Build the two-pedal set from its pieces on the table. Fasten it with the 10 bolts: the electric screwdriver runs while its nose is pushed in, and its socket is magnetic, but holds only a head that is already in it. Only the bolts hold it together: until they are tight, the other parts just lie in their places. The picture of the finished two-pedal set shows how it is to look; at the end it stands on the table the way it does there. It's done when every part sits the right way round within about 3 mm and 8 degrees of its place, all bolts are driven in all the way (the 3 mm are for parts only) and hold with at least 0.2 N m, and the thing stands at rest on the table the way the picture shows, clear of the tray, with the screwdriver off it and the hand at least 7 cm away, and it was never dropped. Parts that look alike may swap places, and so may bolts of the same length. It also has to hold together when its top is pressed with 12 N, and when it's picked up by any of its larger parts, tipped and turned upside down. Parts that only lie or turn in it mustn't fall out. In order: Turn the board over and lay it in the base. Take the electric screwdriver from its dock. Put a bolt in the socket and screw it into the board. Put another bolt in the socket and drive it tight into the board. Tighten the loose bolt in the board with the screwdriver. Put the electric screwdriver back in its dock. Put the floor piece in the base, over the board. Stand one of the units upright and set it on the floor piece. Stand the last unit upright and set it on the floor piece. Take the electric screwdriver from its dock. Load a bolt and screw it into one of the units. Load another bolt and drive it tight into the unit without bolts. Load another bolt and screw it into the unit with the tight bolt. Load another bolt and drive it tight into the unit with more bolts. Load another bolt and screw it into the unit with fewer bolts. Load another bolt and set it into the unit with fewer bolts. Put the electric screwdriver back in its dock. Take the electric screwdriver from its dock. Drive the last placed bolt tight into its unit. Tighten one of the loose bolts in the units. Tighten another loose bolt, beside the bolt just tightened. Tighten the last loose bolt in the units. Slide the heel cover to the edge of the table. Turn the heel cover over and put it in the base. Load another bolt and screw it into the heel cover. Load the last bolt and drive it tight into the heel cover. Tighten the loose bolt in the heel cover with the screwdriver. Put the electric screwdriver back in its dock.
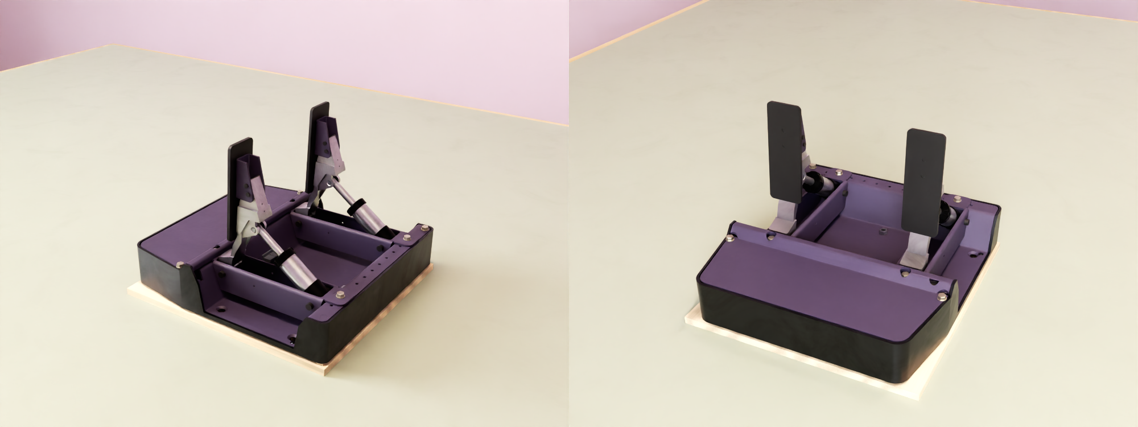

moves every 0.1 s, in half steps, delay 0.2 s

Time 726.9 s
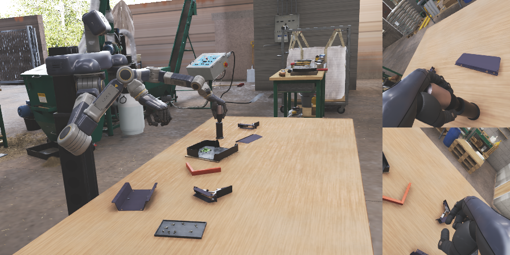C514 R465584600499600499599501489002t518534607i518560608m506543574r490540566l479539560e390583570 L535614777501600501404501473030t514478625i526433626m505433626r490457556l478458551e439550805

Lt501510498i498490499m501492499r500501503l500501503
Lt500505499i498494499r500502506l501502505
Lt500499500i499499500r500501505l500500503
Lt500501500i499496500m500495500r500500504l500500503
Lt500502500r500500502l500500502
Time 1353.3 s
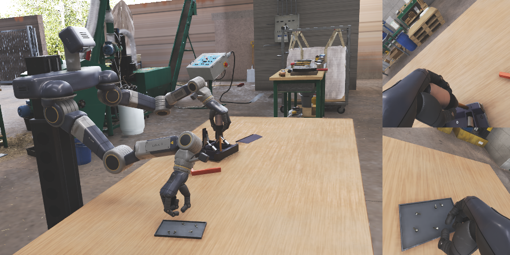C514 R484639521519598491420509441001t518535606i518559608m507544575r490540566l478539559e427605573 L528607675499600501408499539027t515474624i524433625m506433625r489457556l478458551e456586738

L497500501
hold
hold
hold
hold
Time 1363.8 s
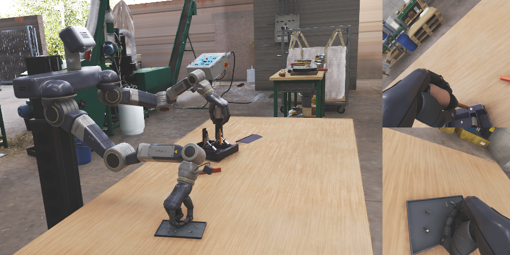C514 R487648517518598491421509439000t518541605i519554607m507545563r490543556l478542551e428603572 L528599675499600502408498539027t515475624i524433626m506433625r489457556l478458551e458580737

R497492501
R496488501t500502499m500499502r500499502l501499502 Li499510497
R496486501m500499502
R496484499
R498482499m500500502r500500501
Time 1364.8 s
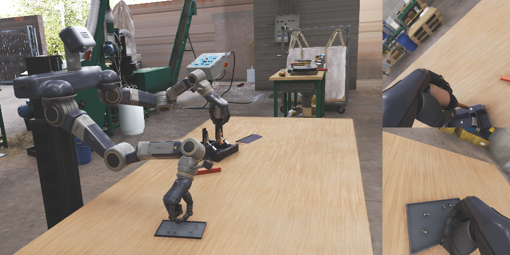C514 R487644517518598491421509439000t518540606i519554607m507544567r490542560l478541554e429603572 L528599675499600502408498539027t515475624i525433625m505433625r489457556l478458551e458580737

Rr500500501
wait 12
Rt500501500
hold
hold
Rt500502499
hold
hold
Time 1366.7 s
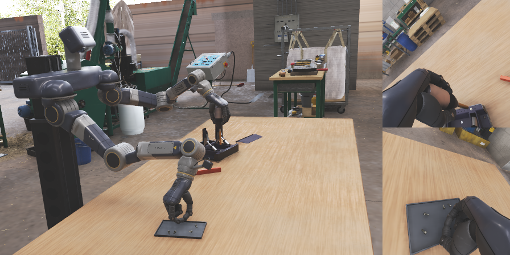C514 R487643517518598491421509439000t518540606i519554607m507544567r490542561l478541554e429603572 L528599675499600502408498539027t515475624i525433625m505433625r489457556l478458551e458580737

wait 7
Lm501508498
hold
hold
Li498510497
Lm499508497
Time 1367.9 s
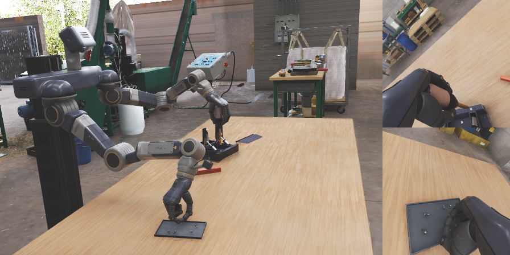C514 R487643517518598491421509439000t518541606i519554608m507544567r490542561l478541554e429603572 L528599675499600502408498539027t515475624i525433625m507433626r489457556l478458551e458580737

hold
hold
hold
hold
R497494501 L497494497
R498482499 L491492490
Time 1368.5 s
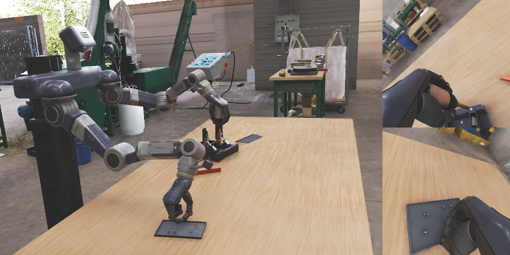C514 R487643517518598491421509439000t518541606i519554608m507544567r490542561l478541554e429603572 L528599675499600502408498539027t515475624i525433625m506433625r489457556l478458551e458580737

R498464506497494501500 L486488480
R498442518490482503500 L482486473
R497428533483470507500e487524508 L481482468
R495420545477460511500 L481482470
R495418551475456512500 L481484470e511486487
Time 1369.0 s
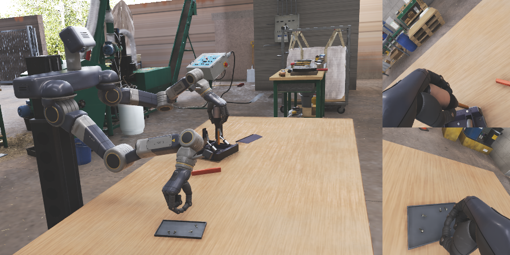C514 R487634520518598488427505432000t518541606i519554608m507544567r490542561l478541554e428604573 L525597670499600502408498539027t515475624i524433625m506433625r489457556l478458551e459580736

R498420554475454512500 L481484468
R499426552476454515500 L482484466
R501436551475456517500 L483484464
R501448553474454521500e488518515 L481484464
R500460555470452526500e486528535 L478482461
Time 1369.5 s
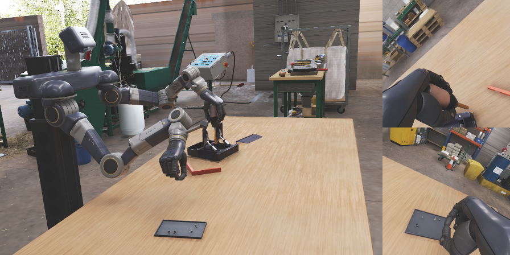C514 R487613533515595472462479410000t518541606i519554608m507544567r490542561l478541554e423611575 L521593661499600502408498539027t515475624i525433625m506433625r489457556l478458551e462577732

R498466554469454527500e482532545 L477482462
R499472552469456529500 L478482461
R499474551471456530500 L480484461
R499474551471456528500 L480484461
R498476550471456528500 L479484463499500502500
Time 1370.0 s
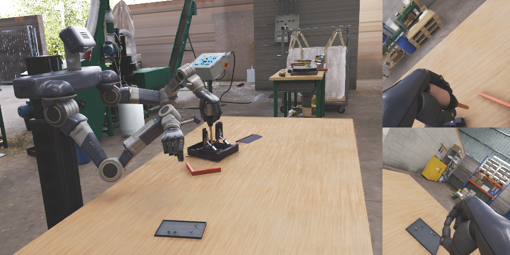C514 R487602548509586449516448416000t518541606i519554608m507544567r490542561l478541554e417619582 L516589649499600502408498539027t515475624i525433625m506433625r489457556l478458551e466573724

R498478550469456527500t501501500 L479484463e509482474
R498480548469456527500 L480484466
R496484547469456527500 L480484466
R494488549467458527500 L480486466
R491492550466458526500 L481484464
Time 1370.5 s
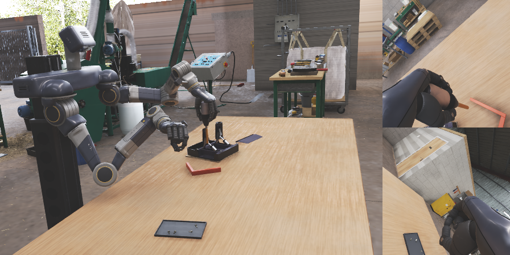C514 R487596561513571430561439449000t518541606i519554608m507544567r490542561l478541554e410624581 L511586639498600502408497539027t515475624i525433625m506433625r489457556l478458551e468569717

R491494550466456526500 L480484466
R492496548466456524500 L478482467
R494498549464458524500 L478482465
R493500551464458524500 L478482461e505480468
R493502551464456524500 L478482461
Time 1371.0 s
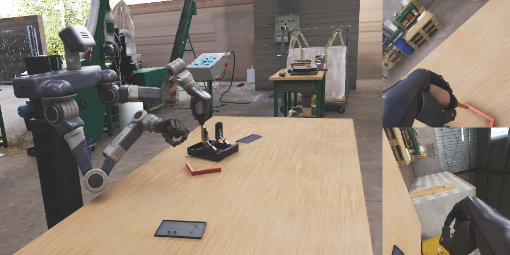C514 R486594573528552419584446494000t518541606i519554608m507544567r490542561l478541554e401628580 L506583631498600501408498539027t515475624i525433625m506433625r489457556l478458551e470567710

R495506551462454523500 L477482462
R495514551462454519500 L476482464
R493526551465454515500 L478484465
R493536551466454512500 L480484466
R496548549466454507500 L481486468
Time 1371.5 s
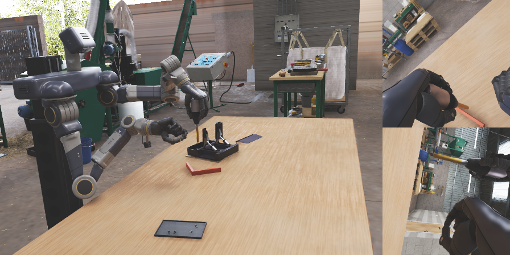C514 R486596589557530423582473550000t518541606i519554607m507544567r490542561l478541554e385635582 L500578619498600501408498539027t515475624i525433625m506433625r489457556l478458551e470562699

R494552547470456502500t500502499e397510589 L480486472
R495544540475462500500 L484488478
R496536535477466498500e447492575 L486488480
R500532530479470499500 L488490481
R512514521485478499500 L486488474
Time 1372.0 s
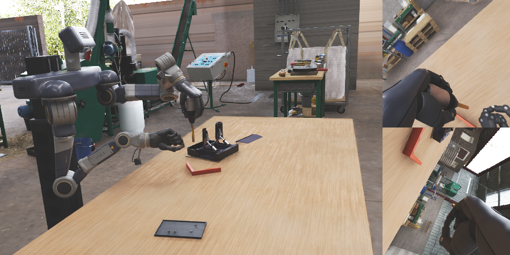C514 R486607600580515442560491580000t518541606i519554608m507544567r490542561l478541554e365637600 L497576612498600502408498539027t515475624i525433625m506433625r489457556l478458551e470559693

R521494507492488499500 L485486469
R519484500496494501500 L484486473
R513486500 L487490483
R506492502
R499496502
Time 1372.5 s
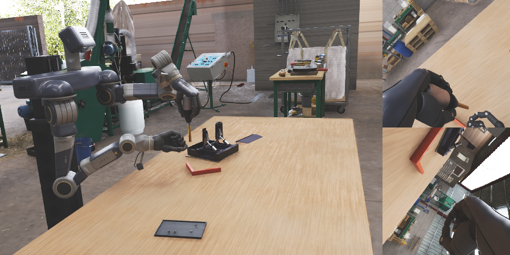C514 R491608604587510452548499588000t518541606i519554608m507544567r490542561l478541554e367637596 L493573605498600502408498539027t515475624i525433625m506433625r489457556l478458551e469556685

L499496502
Rt499501499
hold
hold
hold
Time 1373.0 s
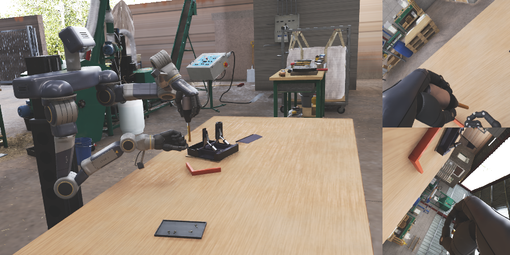C514 R491607604587510452548499588000t518541606i519554608m507544567r490542561l478541554e368637596 L493573604498600501408498539027t515475624i525433625m506433625r489457556l478458551e469556685

Ri500498499
hold
Lt503479493i498510497
hold
hold
Lt502479494
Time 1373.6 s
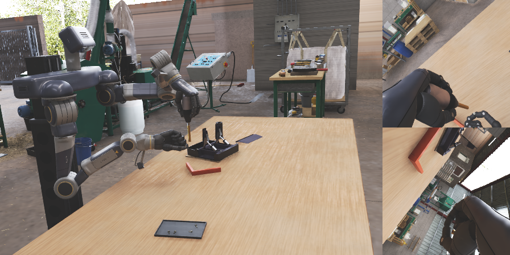C514 R491608604587510452548499588000t517541606i519554607m507544567r490542561l478541554e368637596 L493573604498600501408498539027t515475624i524433625m506433625r489457556l478458551e469556685

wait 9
Rt501502500
hold
hold
Lt501479494
Rt500501499
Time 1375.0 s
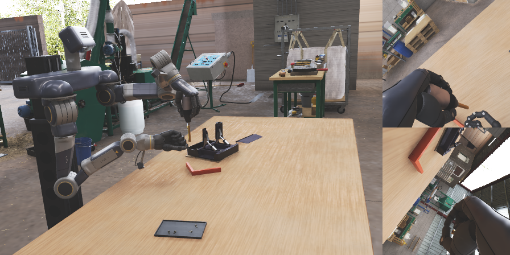C514 R491607604587510452548499588000t518541606i519554608m507544567r490542561l478541554e368637596 L493573604498600501408498539027t515475624i524433625m506433625r489457556l478458551e469556685

hold
L493498502500506500500
Rt500502499 L484502503500520500500e504506518
Re503500499 L477504505500532500500
L475504506498534499500
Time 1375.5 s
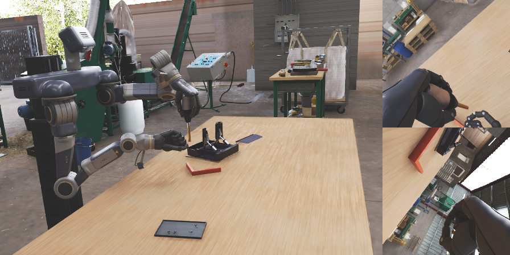C514 R491608604587510452548499588000t518541606i519554608m507544567r490542561l478541554e368637596 L493573604498600501409498541027t515475624i524433625m506433625r489457556l478458551e469557685

L480502504498528499500
L489498502500514500500
R497498501
hold
hold
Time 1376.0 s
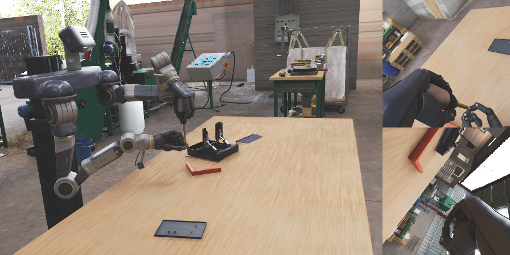C514 R491607604587510452548499588000t518541606i519554608m507544567r490542561l478541554e368637596 L488575605498600502421498562027t515475624i524433625m506433625r489457556l478458551e470560690

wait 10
Li498510498
hold
hold
hold
hold
hold
hold
hold
hold
hold
L498498499
L498502499
L496504499
L498504499
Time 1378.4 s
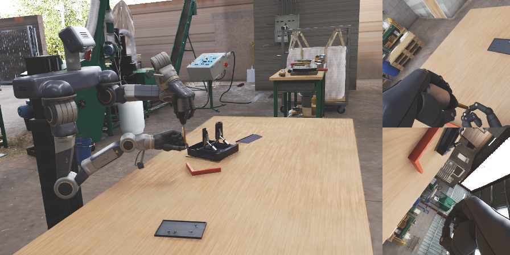C514 R491607604587510452548499588000t518541606i519554608m507544567r490542561l478541554e368637596 L488575605498600502421498562027t515475624i524433626m506433625r489457556l478458551e470560690

L499502497500498500500
L499500497
L498500499
L497500501
L497500501
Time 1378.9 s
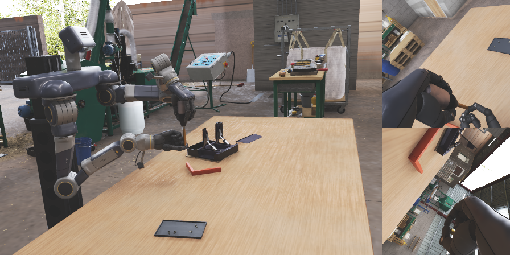C514 R491607604587510452548499588000t518541606i519554608m507544567r490542561l478541554e368637596 L488576604498600502421497561027t515475624i524433626m506433625r489457556l478458551e470561689

hold
L499500502500496500500
L499500504500488500500
L497498503500484500500
L495496502501482498500e499490496
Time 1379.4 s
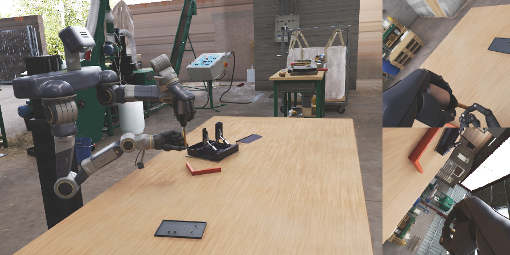C514 R491607604587510452548499588000t518541606i519554608m507544567r490542561l478541554e368637596 L489577604498600502420497560027t515475624i524433626m506433625r489457556l478458551e470561689

Re503500497 L495496502501492498500
L496498501500514500500
L497498501500530500500e502510518
L497496501498536499500
L495498502500536500500
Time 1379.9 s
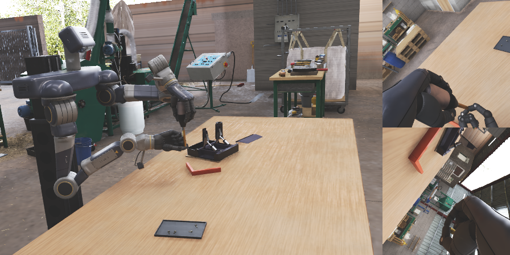C514 R491608604587510452548499588000t518541606i519554608m507544567r490542561l478541554e368637596 L488578605498600502417498555027t514475624i524433626m506433625r489457556l478458551e470561689

L495498502499530502500
hold
L497498501500490500500
L497498501500472500500
L497498501500466500500e499486491
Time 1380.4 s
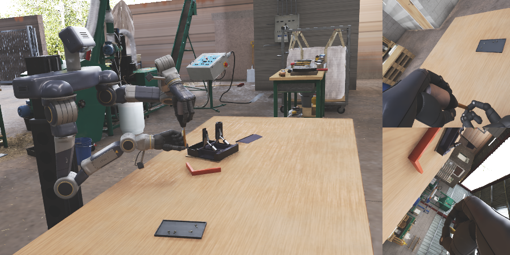C514 R491607604587510452548499588000t518541606i519554608m507544567r490542561l478541554e368637596 L488578605499600502434498575027t514475624i524433626m506433625r489457556l478458551e470564692

L499498502500464500500
L499498502500462500500
L498498499500466500500
L498498499500476500500
L498498499500494500500
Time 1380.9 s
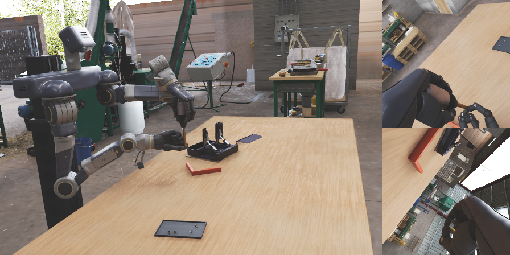C514 R491607604587510452548499588000t518541606i519554608m507544567r490542561l478541554e367637596 L488578605499600501413498549027t514475624i524433626m506433625r489457556l478458551e469560688

L496498501500516500500
Rt499502499 L496498501500532500500
L497498501500540500500e505510523
L497498501499538502500
L497498503499528502500
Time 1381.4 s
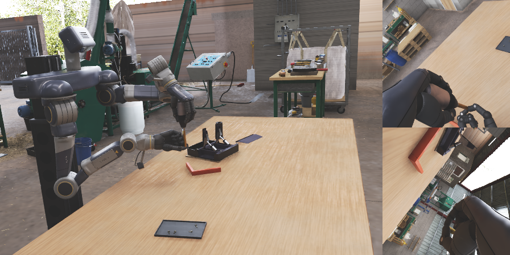C514 R491607604587510452548499588000t518541606i519554608m507544567r490542561l478541554e367637596 L488578605499600502416498554027t514475624i524433626m506433625r489457556l478458551e470561689

Ri501497498
L499498502500492500500
L499498502500480500500
L497498501500478500500
L497496501500482500500
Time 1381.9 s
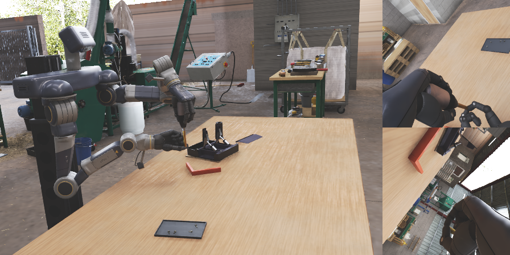C514 R491607604587510452548499588000t518541606i519554608m507544567r490542561l478541554e367637596 L488578605499600502426498567027t514475624i524433626m506433625r489457556l478458551e470563691

L497494501
L498490499
Rt500502499 L498486499
L498484499
L497484501t503479494
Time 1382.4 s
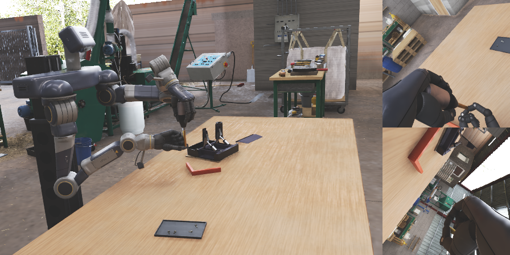C514 R491607604587510452548499588000t517541606i519554608m507544567r490542561l478541554e367637596 L488577605498600502418498558027t514475624i524433626m506433625r489457556l478458551e470561689

Ri500498499 L502482501
L510482501
L497496501
hold
hold
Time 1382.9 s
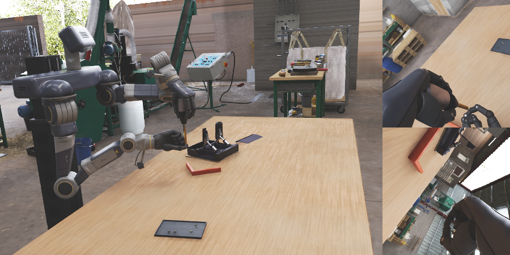C514 R491607604587510452548499588000t517542606i519552607m507544567r490542561l478541554e367637596 L490574605498600502418498558027t515475624i524433626m506433625r489457556l478458551e470559688

hold
Li499511497
hold
hold
hold
hold
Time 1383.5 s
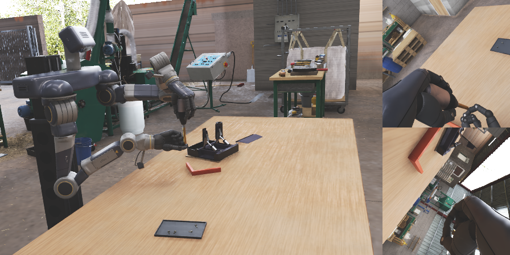C514 R491607604587510452548499588000t517542606i519552607m507544567r490542561l478541554e367637596 L489575604498600502419498558027t515475624i524433626m506433625r489457556l478458551e470560688

L506494502
L521484501
L525480500
L513488500
hold
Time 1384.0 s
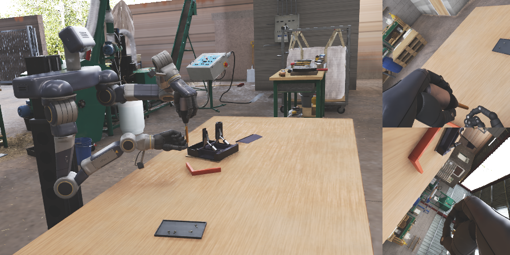C514 R491607604587510452548499588000t517542606i519552607m507544567r490542561l478541554e367637596 L492573605498600502418497558027t515475624i524433626m506433625r489457556l478458551e469558688

hold
hold
L497496501
hold
hold
hold
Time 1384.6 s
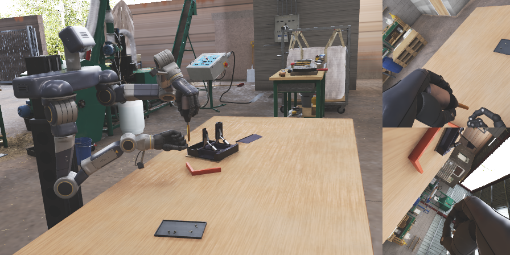C514 R491607604587510452548499588000t517542606i519552607m507544567r490542561l478541554e367637596 L493572604498600502419498558027t515475624i524433626m506433625r489457556l478458551e469558688

Li498511497
hold
hold
hold
hold
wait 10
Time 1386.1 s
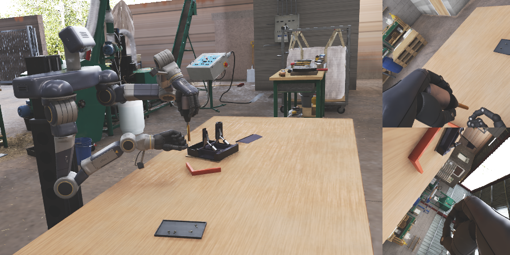C514 R491607604587510452548499588000t517542606i519552607m507544567r490542561l478541554e367637596 L493572604498600502419498558027t515475624i524433626m506433625r489457556l478458551e469558688

hold
hold
hold
hold
hold
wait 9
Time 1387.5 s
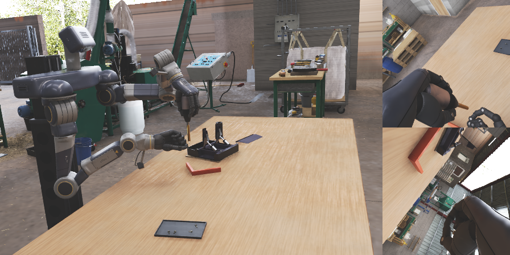C514 R491607604587510452548499588000t517542606i519552607m507544567r490542561l478541554e367637596 L493572604498600502419498558027t515475624i524433626m506433625r489457556l478458551e469558688

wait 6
Li498511496
hold
hold
Li498511497
hold
Lm501508497
hold
hold
hold
